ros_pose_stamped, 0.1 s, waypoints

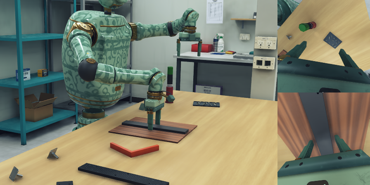R 487 -262 20, 0 0 -100, 2 -100 0, 72. L 437 306 282, 0 -1 -100, 76 65 -1, 110. Base. Camera 1165 -1787 502, -44 88 -20, 89 45 2
right_pose: {position: {x: 0.4872, y: -0.2620, z: 0.0202}, orientation: {x: -1.000, y: -0.012, z: 0.002, w: 0.000}}
right_gripper: {position: 0.0717}
left_pose: {position: {x: 0.4371, y: 0.3056, z: 0.2818}, orientation: {x: 0.421, y: 0.907, z: -0.004, w: 0.000}}
left_gripper: {position: 0.1100}
base: {forward: 0.0000, left: 0.0000, turn_left: 0.000}

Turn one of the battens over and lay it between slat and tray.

right_pose: {position: {x: 0.4875, y: -0.2620, z: 0.0267}, orientation: {x: -1.000, y: -0.007, z: 0.000, w: 0.003}}
left_pose: {position: {x: 0.4368, y: 0.3055, z: 0.2818}, orientation: {x: 0.419, y: 0.908, z: -0.003, w: -0.001}}
base: {forward: -0.0002, left: 0.0000, turn_left: 0.000}
